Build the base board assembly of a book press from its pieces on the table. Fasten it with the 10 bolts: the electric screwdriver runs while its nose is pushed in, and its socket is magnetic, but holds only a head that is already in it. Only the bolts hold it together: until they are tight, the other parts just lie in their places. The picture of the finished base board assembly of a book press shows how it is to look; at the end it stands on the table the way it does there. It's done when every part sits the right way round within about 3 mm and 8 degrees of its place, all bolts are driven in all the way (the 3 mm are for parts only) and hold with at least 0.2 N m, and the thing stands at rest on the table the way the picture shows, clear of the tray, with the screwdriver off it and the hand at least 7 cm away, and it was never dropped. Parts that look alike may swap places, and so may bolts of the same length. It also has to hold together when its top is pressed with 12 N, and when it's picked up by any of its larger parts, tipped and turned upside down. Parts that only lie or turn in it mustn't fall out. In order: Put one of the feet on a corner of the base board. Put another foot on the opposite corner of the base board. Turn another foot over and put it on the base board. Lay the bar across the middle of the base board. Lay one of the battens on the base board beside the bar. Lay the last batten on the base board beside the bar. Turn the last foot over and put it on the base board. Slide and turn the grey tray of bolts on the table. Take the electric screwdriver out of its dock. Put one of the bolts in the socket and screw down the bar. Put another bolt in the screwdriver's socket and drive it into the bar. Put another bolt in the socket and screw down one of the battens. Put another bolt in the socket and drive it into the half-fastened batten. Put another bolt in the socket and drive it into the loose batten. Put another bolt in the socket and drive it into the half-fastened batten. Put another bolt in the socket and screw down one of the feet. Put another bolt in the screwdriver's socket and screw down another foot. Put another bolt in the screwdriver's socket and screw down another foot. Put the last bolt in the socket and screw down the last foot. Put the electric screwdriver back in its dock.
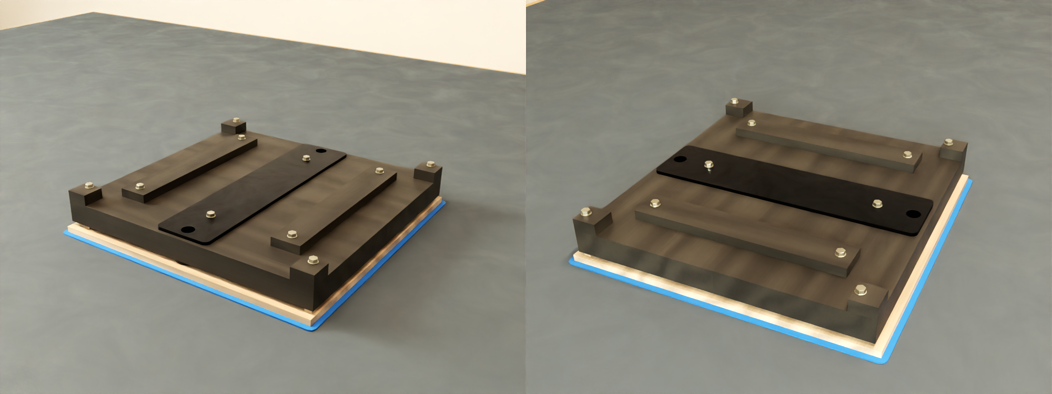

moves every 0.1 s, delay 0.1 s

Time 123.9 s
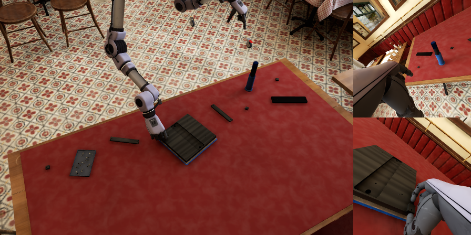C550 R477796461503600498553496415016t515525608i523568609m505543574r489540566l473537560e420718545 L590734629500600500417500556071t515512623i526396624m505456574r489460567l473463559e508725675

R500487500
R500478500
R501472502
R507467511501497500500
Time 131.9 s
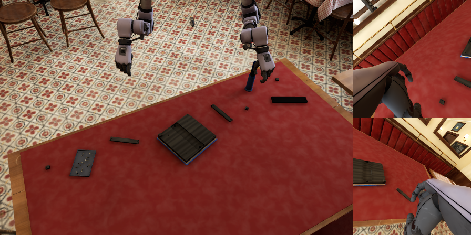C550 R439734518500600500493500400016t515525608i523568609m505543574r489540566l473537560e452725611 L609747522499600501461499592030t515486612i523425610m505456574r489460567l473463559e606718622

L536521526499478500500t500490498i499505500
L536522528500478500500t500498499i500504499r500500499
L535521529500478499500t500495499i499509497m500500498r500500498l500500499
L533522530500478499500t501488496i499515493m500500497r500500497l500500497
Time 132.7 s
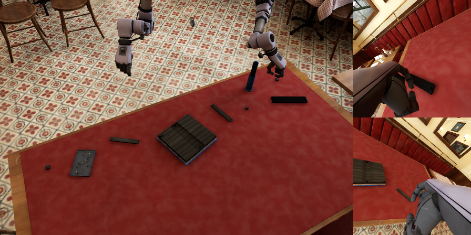C550 R439734518499600500493499400016t515525608i523568609m505543574r489540566l473537560e452725611 L636765546499600500415499552000t517465605i522446604m505457572r489460564l473463557e626701639

L526522538501479499500
L525521538501478499500
L523520538500479500500
L522521539500479500500
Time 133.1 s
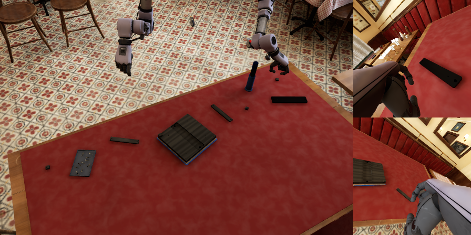C550 R438734518499600500493499400016t515525608i523568609m505543574r489540566l473537560e452725611 L649776564499600500402499518014t515474609i523433609m505456575r489460566l473462560e628696644

L520521537500480500500
L517522532501483500500
L512522523501488500500
L505519511
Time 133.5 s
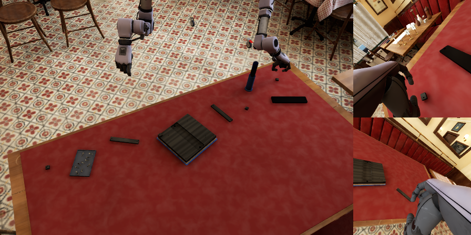C550 R439734518499600500493499400016t515525608i523568609m505543574r489540566l473537560e452725611 L657785579499600500400499491014t515474609i523433609m505456575r489460566l473462560e629694647

L501513503
L500506500
hold
hold
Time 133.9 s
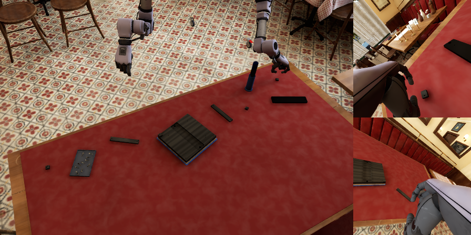C550 R438734518499600499493499400016t515525608i523568609m505543574r489540566l473537560e452725611 L658790581499600500401499488014t515474609i523433609m505456575r489460566l473462560e625697647

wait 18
L500501500
L500506499
L500512497
L500517495
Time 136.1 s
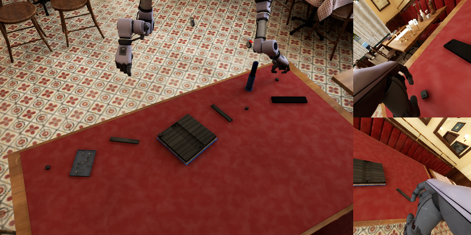C550 R439734518499600500493499400016t515525608i523568609m505543574r489540566l473537560e452725611 L658790581499600500401499488014t515474609i523433609m505456575r489460566l473462560e624698646

L501520494
L501517496
L500513498
L500510500
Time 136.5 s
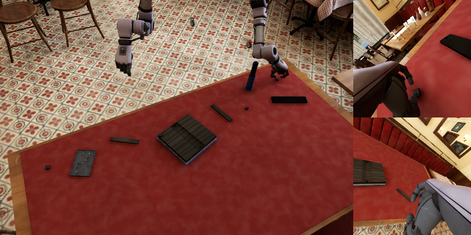C550 R438734518499600499493499400016t515525608i523568609m505543574r489540566l473537560e452725611 L658798579499600500401499488014t515474609i523433609m505456575r489460566l473462560e619705643

L500508500
L500505500
hold
hold
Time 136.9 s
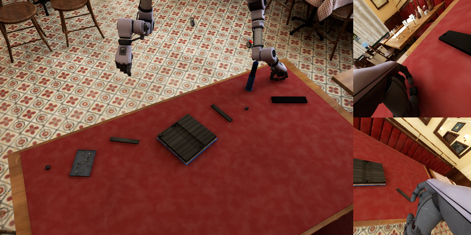C550 R438734518499600499493499400016t515525608i523568609m505543574r489540566l473537560e452725611 L658802578499600500401499488014t515474609i523433609m505456575r489460566l473462560e616707641

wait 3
L500501500
L500502500
L500503500
L500503500
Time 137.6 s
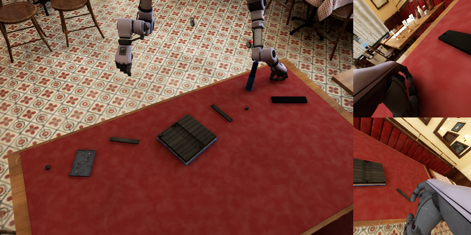C550 R438734518499600500493499400016t515525608i523568609m505543574r489540566l473537560e452725611 L658802578499600500401499488014t515474609i523433609m505456575r489460566l473462560e616707641

L500503500
L500500500
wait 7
Lt500497500i500502500
Lt500494500i499505500
hold
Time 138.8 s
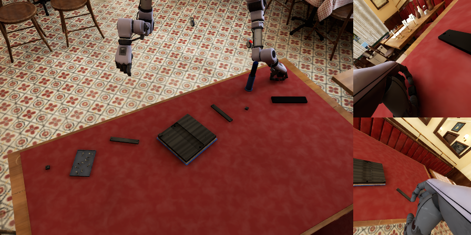C550 R438734518499600499493499400016t515525608i523568609m505543574r489540566l473537560e452725611 L658803578499600500401499488014t515474608i523433609m505456575r489460566l473462560e616708640

Lt500497500i499505500
Li499505500
Lt500499500i500500501
L500500500t501500499i500502499m500500499r500500499l500500499
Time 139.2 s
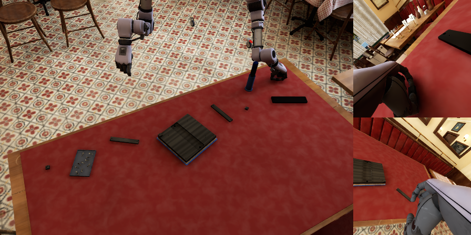C550 R438734518499600499493499400016t515525608i523568609m505543574r489540566l473537560e452725611 L658803578499600500401499488006t515469609i522439610m505456575r489460566l473462560e616708640

Lt501494497i499507496m500500497r500500497l500500498
Lt501489494i499511493l500500497
Lt501489495i499510494m500500497r500500497
Lt502487495i499513493m500500497r500500497l500500498
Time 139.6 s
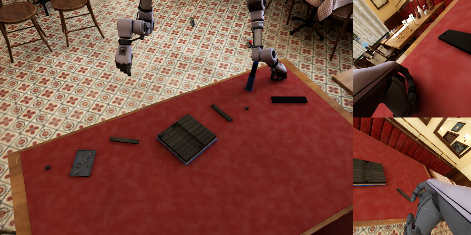C550 R438734518499600500493499400016t515525608i523568609m505543574r489540566l473537560e452725611 L658803578499600500401499488005t515468608i522441609m505456572r489459564l473462558e616708641

L500499500m500500497r500500497l500500498
Lm500500497r500500497l500500498
L500499500m500500497r500499497l500500498
Lm500500497l500499498
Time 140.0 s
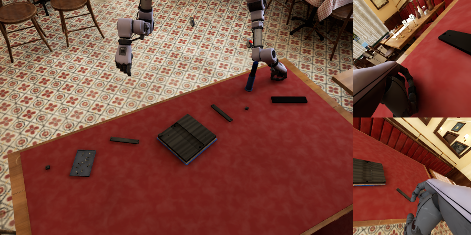C550 R438734518499600500493499400016t515525608i523568609m505543574r489540566l473537560e452725611 L658803578499600500401499488004t515468608i522441609m505456568r489459560l473462555e616708641

Lm500500497r500499497l500499498
Lm500500497l500499498
Lm500499498r500499498
Lm500499498r500499499l500499499
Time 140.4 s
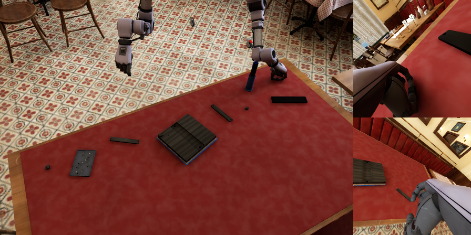C550 R438734518499600500493499400016t515525608i523568609m505543574r489540566l473537560e452725611 L658802578499600500401499488004t515468608i522441609m505456564r488458557l473461552e616708641

Ll500499499
Ll500499499
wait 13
L500498500
L500493500
L500488501
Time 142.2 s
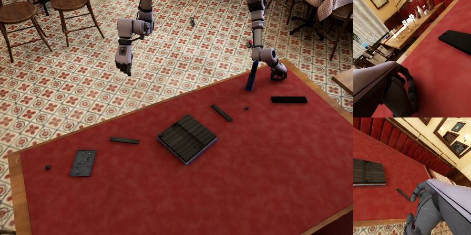C550 R438734518499600500493499400016t515525608i523568609m505543574r489540566l473537560e452725611 L658802578499600500401499488005t515468608i522441609m505455562r488457556l472460551e616707641

L500484500
L500479500
L500470497
L496464493500501500500
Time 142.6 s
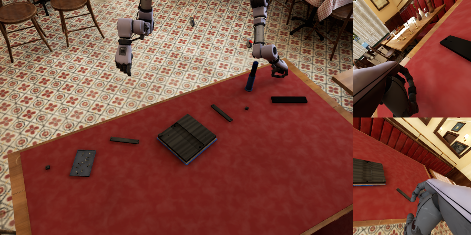C550 R438734518499600500493499400016t515525608i523568609m505543574r489540566l473537560e452725611 L658795578499600500401499488005t515468608i522441609m505455562r488457556l472460551e620703644

L488463483500503500500
L481468473500504500500
L477473467501504500500
L477477465501505499500
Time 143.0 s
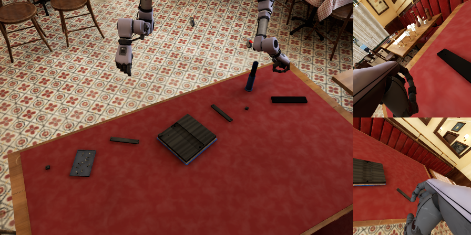C550 R439734518499600500493499400016t515525608i523568609m505543574r489540566l473537560e452725611 L654780571500600500400500492005t515468608i522441609m505455562r488457556l472460551e627697644

L475477463500505499500
L475478465500505499500
L478480469500505499500
L482483474500504500500
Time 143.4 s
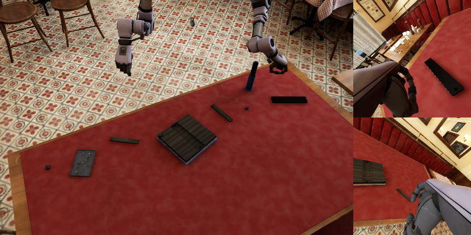C550 R438734518499600499493499400016t515525608i523568609m505543574r489540566l473537560e453725611 L643770556501600501400501499005t515468608i522441609m505455562r488457556l472460551e620706637

L488488482500502500500
L493493489500501500500
L497497495500501500500
hold
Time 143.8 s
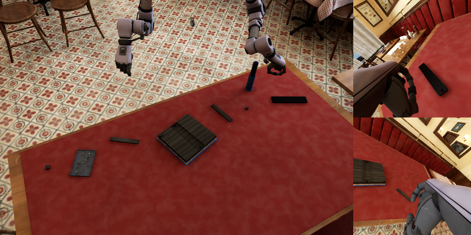C550 R438734518499600499493499400016t515525608i523568609m505543574r489540566l473537560e453725611 L638764548501600501400501503005t515468608i522441609m505455562r488457556l472460551e614712631

hold
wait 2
Li499512493 B501500498
B505497488
B512493471
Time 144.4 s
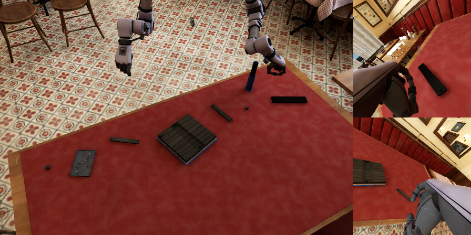C550 R438734518499600500493500400016t515525608i523568609m505543574r489540566l473537560e452725611 L637764547501600501400501504005t515468608i522441609m505455562r488457556l472460551e614713631

B520489454
B525487444
B527485440
B524486445
